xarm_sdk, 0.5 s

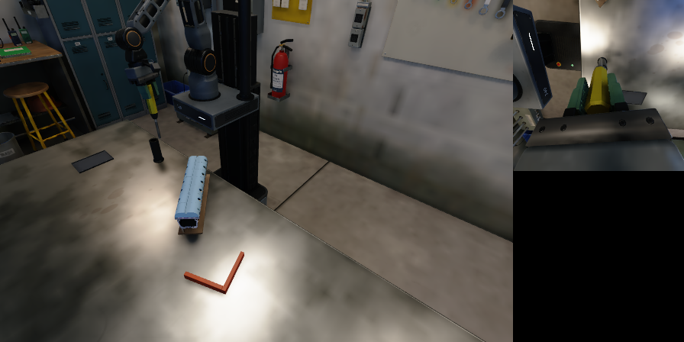R 378 85 1085, -5 20 -98, 97 26 1, 30. Base. Camera 835 1017 1476, -60 -51 -62, -66 75 2
arm.set_servo_cartesian([378.0, 85.2, 1085.1, 179.6, -11.9, 105.0])
arm.set_gripper_position(267)
base.move(0.0, 0.0, 0.0)

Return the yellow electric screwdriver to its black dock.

arm.set_servo_cartesian([388.2, 43.1, 1078.8, 179.6, -11.7, 105.0])
arm.set_gripper_position(135)
base.move(-0.1, 0.0, 0.0)
